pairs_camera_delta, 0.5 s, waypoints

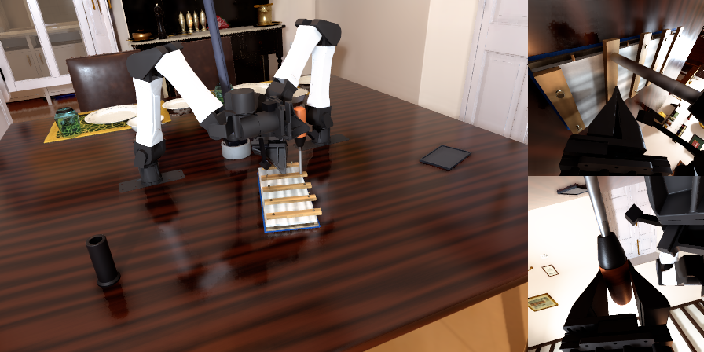R 104 -134 1056, 86 -29 42, -51 -37 78, 37. L 58 -18 1115, -4 97 -25, -16 -25 -95, 0. Camera 542, -7 -88 -46

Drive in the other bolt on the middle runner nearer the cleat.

R: position x=-5 y=-31 z=-16 rotation rx=-1.6 ry=+2.0 rz=-3.3 grip=-10 | L: grip=+1
